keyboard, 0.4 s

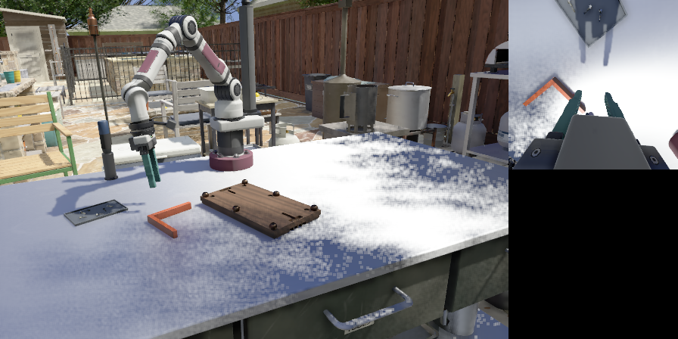R -297 363 1032, 12 99 -3, 0 3 100, 43. Camera 444, -1 31 95, 100 3 0

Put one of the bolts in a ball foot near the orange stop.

> a88 s3 e25 l3 z5
